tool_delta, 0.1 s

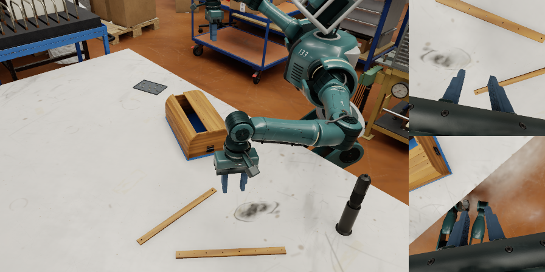R 48 545 1459, 4 99 -16, -22 17 96, 27. L 92 676 661, 0 100 0, -99 0 -16, 40. Base. Camera 1586, 1 60 80, 100 -1 0

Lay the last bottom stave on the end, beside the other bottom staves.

R500500500500500500500 L526506516500500451500 B500500500
